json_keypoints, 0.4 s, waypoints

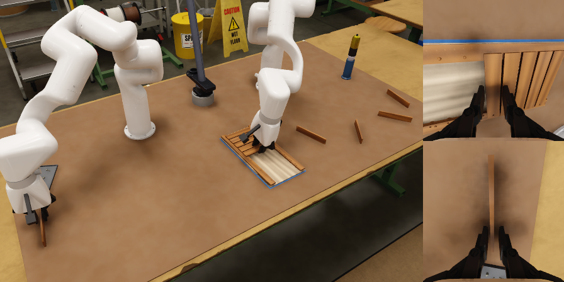R 333 -765 33, 0 0 -100, -13 -99 0, 18. L 422 4 42, -23 -1 -97, -97 -2 23, 31. Camera 1214 -668 900, -67 39 -64, 51 86 -1
{"right": {"points": [333.0, -765.7, 152.5, 335.3, -746.5, 32.6, 330.5, -784.5, 32.5]}, "left": {"points": [449.8, 4.8, 158.8, 397.4, 3.2, 47.8, 447.4, 4.2, 36.1]}}

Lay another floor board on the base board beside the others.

{"right": {"points": [333.2, -764.1, 147.0, 334.2, -755.1, 26.9, 331.7, -774.9, 27.1]}, "left": {"points": [450.0, 5.0, 158.9, 397.5, 3.4, 48.0, 447.3, 4.4, 36.2]}}
